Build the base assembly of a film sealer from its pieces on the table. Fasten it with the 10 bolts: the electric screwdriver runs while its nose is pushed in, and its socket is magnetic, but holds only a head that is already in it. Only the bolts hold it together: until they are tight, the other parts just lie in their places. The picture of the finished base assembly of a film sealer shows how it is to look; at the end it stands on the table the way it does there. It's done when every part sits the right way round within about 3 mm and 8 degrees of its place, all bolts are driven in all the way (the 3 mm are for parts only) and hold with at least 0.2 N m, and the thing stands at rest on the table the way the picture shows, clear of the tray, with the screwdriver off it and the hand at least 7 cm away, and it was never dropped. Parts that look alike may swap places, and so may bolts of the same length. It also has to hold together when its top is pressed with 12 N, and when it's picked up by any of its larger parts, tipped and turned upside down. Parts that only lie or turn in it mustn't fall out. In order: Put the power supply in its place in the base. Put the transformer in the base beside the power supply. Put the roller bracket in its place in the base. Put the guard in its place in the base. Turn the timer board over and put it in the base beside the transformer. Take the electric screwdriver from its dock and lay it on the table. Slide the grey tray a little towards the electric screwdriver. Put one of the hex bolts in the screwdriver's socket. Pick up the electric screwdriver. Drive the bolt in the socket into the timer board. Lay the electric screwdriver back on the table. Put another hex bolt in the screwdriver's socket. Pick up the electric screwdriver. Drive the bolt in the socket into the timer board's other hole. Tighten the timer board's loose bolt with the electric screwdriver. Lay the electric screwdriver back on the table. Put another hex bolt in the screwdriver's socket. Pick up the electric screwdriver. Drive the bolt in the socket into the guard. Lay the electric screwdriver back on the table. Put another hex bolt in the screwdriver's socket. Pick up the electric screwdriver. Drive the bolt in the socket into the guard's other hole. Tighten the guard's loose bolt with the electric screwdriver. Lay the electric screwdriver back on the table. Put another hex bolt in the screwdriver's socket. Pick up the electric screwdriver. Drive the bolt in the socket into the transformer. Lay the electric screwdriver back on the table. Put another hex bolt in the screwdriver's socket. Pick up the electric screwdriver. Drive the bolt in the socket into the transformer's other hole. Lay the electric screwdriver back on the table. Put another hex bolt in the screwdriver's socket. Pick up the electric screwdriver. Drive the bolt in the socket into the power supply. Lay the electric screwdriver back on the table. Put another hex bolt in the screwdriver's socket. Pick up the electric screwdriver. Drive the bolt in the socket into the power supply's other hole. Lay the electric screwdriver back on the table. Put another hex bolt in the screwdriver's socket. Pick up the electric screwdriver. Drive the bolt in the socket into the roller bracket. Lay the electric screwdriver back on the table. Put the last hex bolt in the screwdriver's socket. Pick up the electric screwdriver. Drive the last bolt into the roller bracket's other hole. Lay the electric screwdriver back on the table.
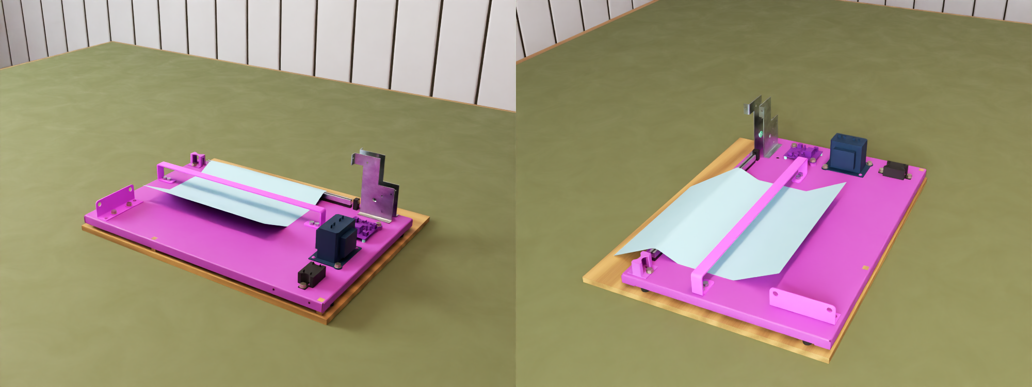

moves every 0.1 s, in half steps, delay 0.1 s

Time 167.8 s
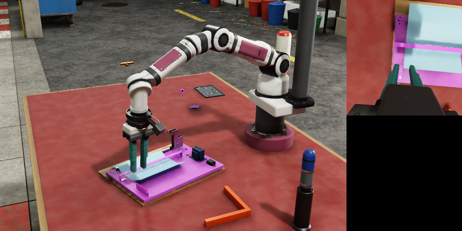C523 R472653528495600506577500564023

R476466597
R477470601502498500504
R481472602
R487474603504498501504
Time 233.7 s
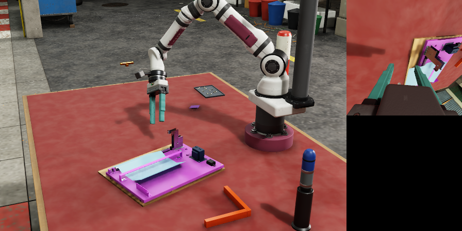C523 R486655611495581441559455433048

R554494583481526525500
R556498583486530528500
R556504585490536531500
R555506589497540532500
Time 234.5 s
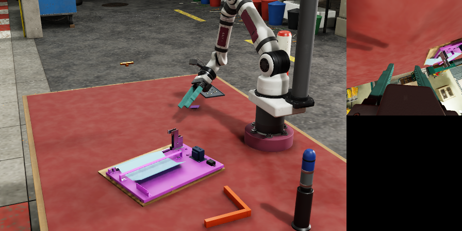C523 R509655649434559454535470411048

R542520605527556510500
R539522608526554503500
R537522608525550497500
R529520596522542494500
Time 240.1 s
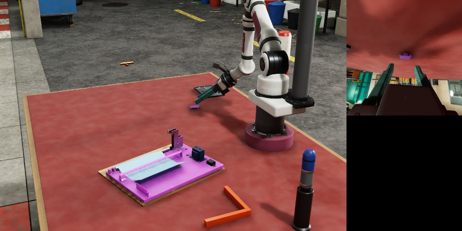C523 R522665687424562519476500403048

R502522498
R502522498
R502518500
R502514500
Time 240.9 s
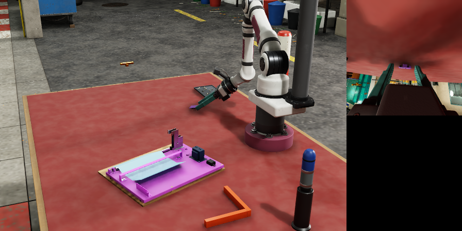C523 R523671687424562519476500403048

R500500500500500500496
hold
R500500500500500500496
R500500500500500500496
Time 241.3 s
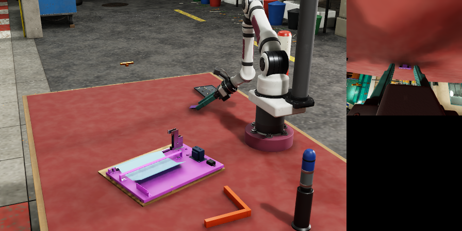C523 R523671687424562519476500403042

R500500500500500500496
R500500500500500500496
R500500500500500500496
R500500500500500500496
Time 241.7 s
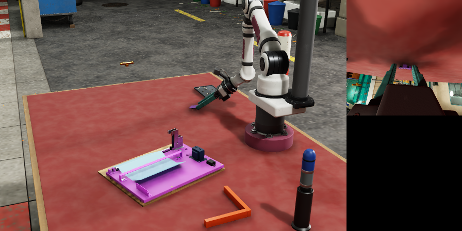C523 R523671687424562519476500403034

R500500500500500500496
R500500500500500500496
hold
R500500500500500500496
R500500500500500500505
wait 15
R498496500
R498492500
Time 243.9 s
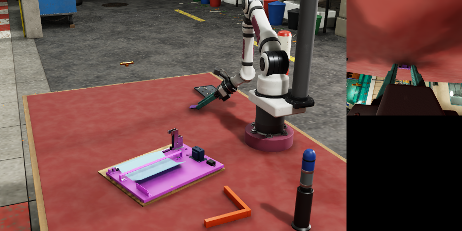C523 R523671687424562519476500403031

R496484497498496500500
R493478494496490497500
R488472489495482495500
R485470485494474491500
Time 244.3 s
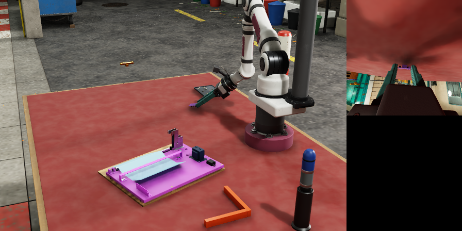C523 R522667686424563515481499402031

R480472479489468485500
R476478477488462481500
R475482474487460475500
R475486474486460469500
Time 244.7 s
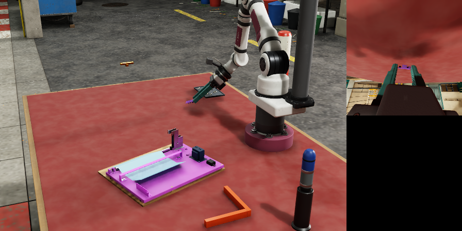C523 R517662681431572492505493400031

R475490474489462465500
R477494475492464462500
R481494476495466456500
R481494476498466453500
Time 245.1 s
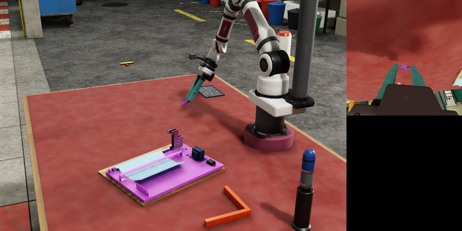C523 R512659676458586470528481406031

R480494478502468449500
R482496478509470449500
R481496476514472450500
R479496473518472451500
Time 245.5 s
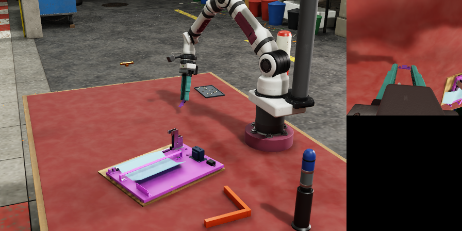C523 R507658670505595470541471413031

R479498473523474450500
R479500473528476453500
R477500473534478456500
R477498473537478459500
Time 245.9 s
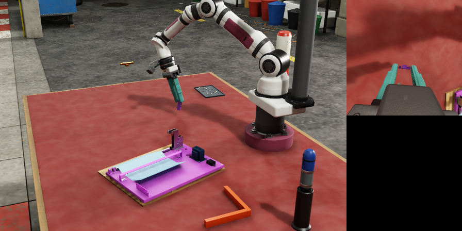C523 R502658664541591493545473415031

R477500473542478464500
R477504473545480469500
R479508475544482476500
R484512480539484481500
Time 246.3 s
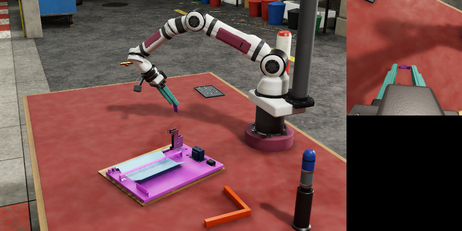C523 R498658659559577523552486416031

R489514485531488488500
R492518490522492492500
R495518495513494499500
R496518497504496503500
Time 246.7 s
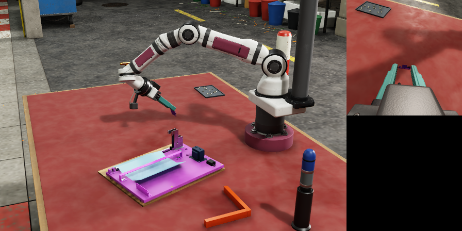C523 R495662656563565543557498418031

R495516497494498507500
R493514496489500512500
R491512494486502518500
R489512492485502523500
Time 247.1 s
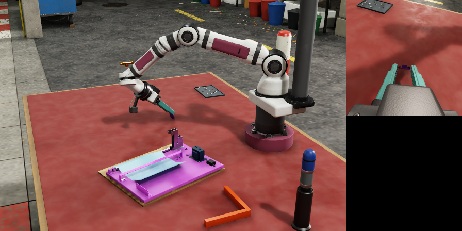C523 R494665655558571541558499419031

R490512490483500525500
R492510490481500525500
R491510492480500527500
R491510494480500527500
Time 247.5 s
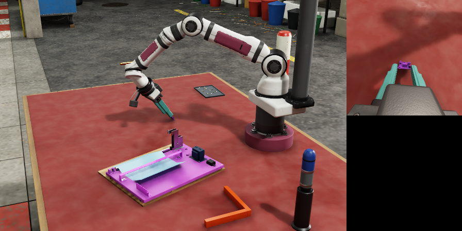C523 R492667653544584531559499419031

R491510494480500527500
R491512494480500527500
R493512496481500525500
R495512497481500525500
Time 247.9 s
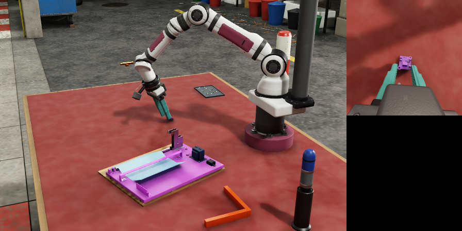C523 R490669652525595517559499419031

R497512495483500525500
R497512495483500525500
R496510497483500521500
R496506499486500518500
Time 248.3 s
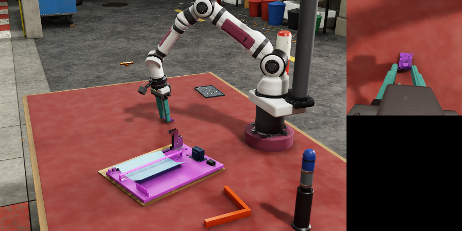C523 R489671651509599506559500419031

R498506500491500512500
R500504500494500509500
R500500500497500505500
hold
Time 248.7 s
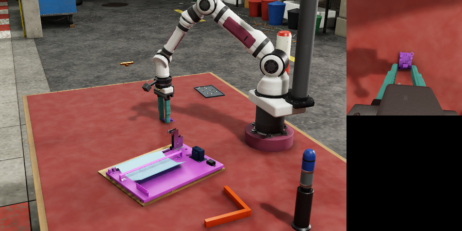C523 R488672651500600500559500419031

R500500500
hold
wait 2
R500500500500500500515
R500500500500500500508
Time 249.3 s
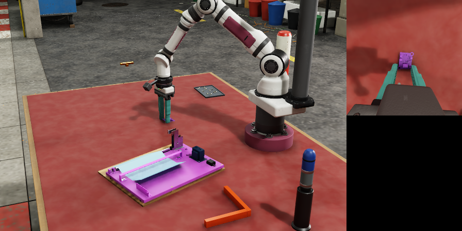C523 R488672651500600500559500419031

hold
R500500500500500500496
hold
hold
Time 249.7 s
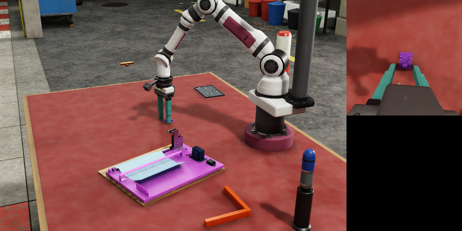C523 R488672651500600500559500419041

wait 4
R500500500500500500503
hold
hold
R500500500500500500496
hold
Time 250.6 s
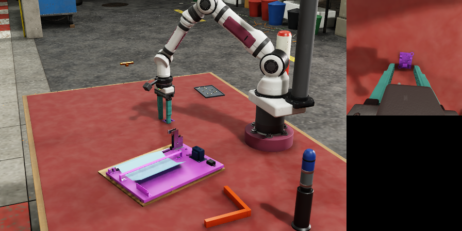C523 R488672651500600500559500419044

R500500500500500500495
hold
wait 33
R500500500500500500503
R502500500
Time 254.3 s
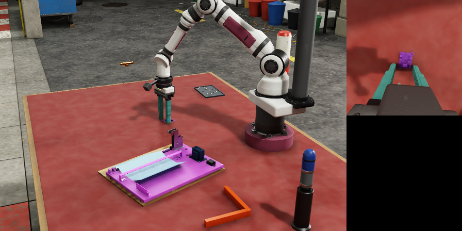C523 R488672651500600500559500419039

R504500501500500500506
R505500503
R507500504
R509498506
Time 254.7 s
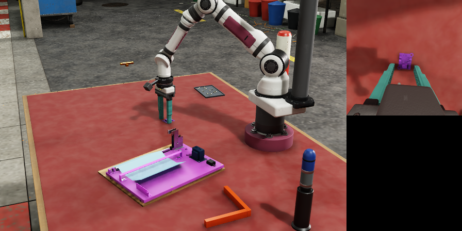C523 R489672652500600500559500419045

R511498508
R511500508
R509504506500500500504
R507504504
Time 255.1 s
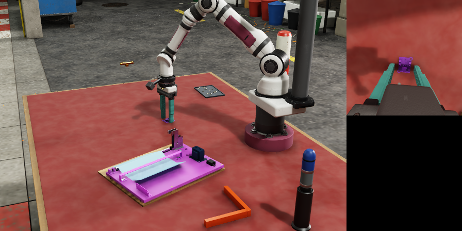C523 R492672653500600500559500419045

R504504501
hold
hold
R500500500500500500460
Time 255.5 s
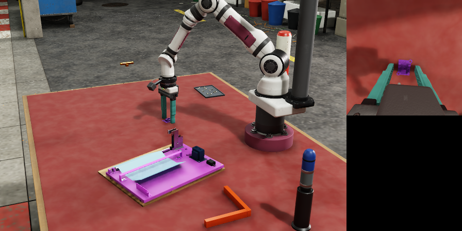C523 R492673653500600500559500419049

R500500500500500500460
R500500500500500500460
R500500500500500500460
R500500500500500500471
hold
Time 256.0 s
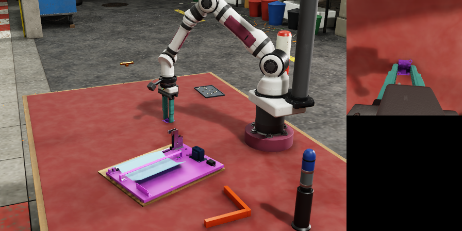C523 R492673653500600500559500419028

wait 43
R500494502
R500488500
R503476496
R506462489500496498500
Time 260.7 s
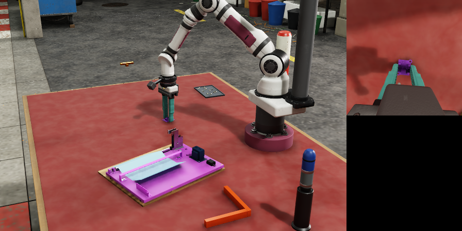C523 R492670653500600500559500419027

R510448480498492498500
R514436470498490500500
R518428461498486500500
R520420451498480498500
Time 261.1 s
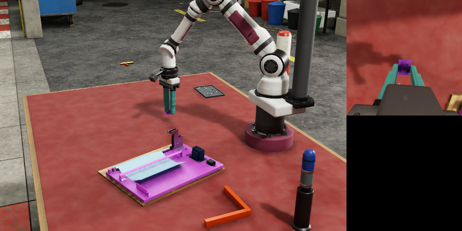C523 R495659648499600500564500423027

R522416441498474498500
R524414435498472498500
R526418432498468498500
R529424430498464498500
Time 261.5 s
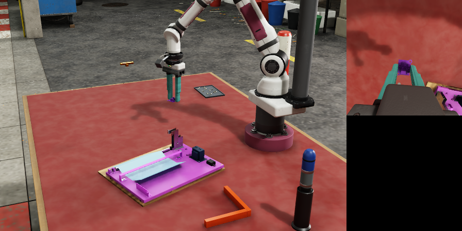C523 R500639634499600501579501439027

R529430426496460497500
R528436422496456497500
R527444418496450497500
R525456417498446498500
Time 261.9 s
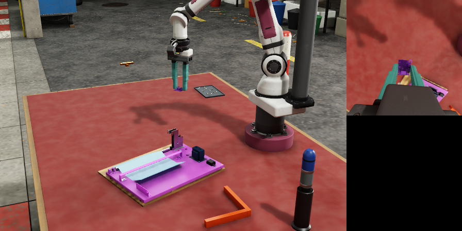C523 R505627620499600501593501462027

R523474417498444498500
R521494417496440497500
R517516418496438497500
R515536419496440497500
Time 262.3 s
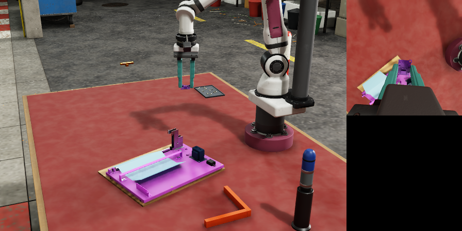C523 R510623603500600501600500504027

R508558420496444499500
R506572422496450499500
R504582429496454499500
R500586439496460501500
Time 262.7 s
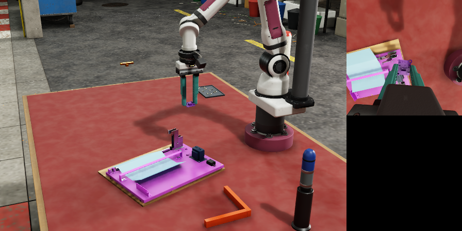C523 R512635586501600502591498542027

R496584448496468501500
R492578458498476502500
R488572469498482502500
R490562480498488502500
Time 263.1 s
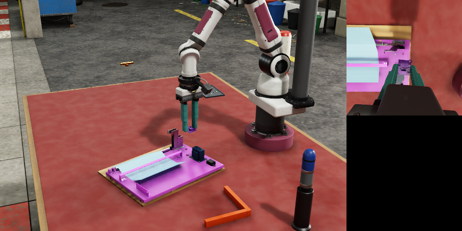C523 R511653576501600501580498560027

R492548490498492502500
R495534495
R498522500
R498512502
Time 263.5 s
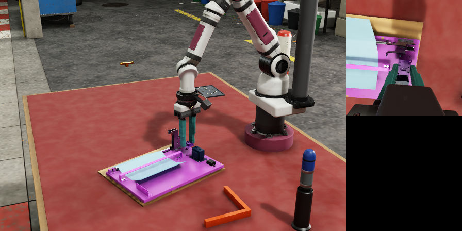C523 R510662574501600500577499564027

hold
hold
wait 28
R500502500
R500504500
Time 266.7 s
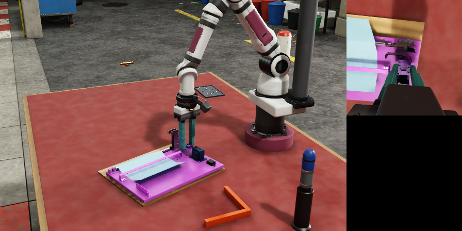C523 R509663575500600500577500564027

R500508502
R500510502
R499510504
R499508504498500500500
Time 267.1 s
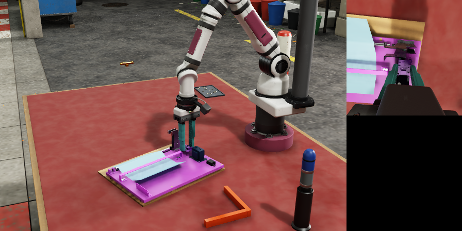C523 R509665575501600500577499564027

R500508502
R500506500
R502504500
hold
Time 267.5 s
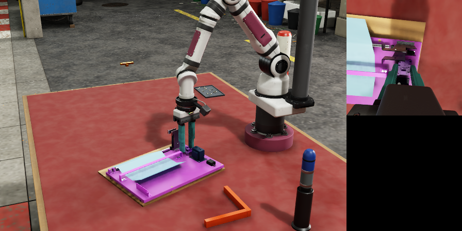C523 R509666575501600499577500564027

R500500500
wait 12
R500500498
R503500496
hold
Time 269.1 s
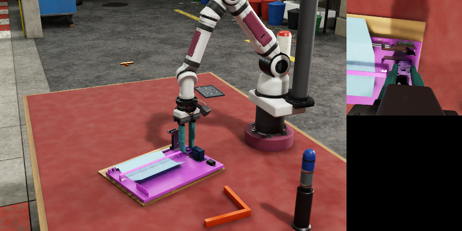C523 R510666575501600499577500564027

hold
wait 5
R498500500
R498500502
hold
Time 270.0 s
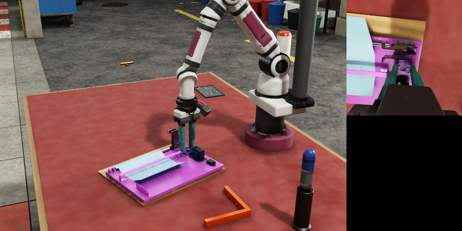C523 R509666575501600499577500564027

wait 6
R500502500
R500504500
R500504498
hold
